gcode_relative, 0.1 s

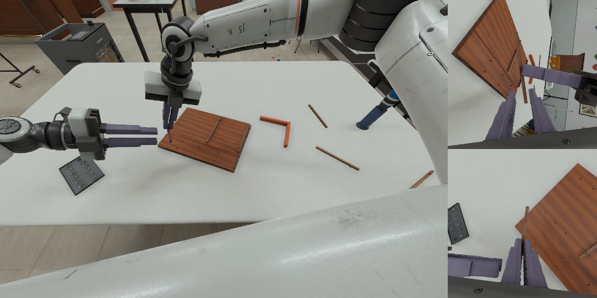R 513 91 134, 12 38 -92, 9 -92 -37, 5. L 463 132 143, 13 -91 -39, 23 -35 91, 26. Base. Head -12 55. Camera 140 -15 485, 56 -12 -82, -21 -98 0

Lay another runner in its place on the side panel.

T1 G91 G1 X5.4 Y-6.6 Z-4.7 A-1.8 B0.2 C-2.3 S0.0
T2 G91 G1 X-0.2 Y0.3 Z0.0
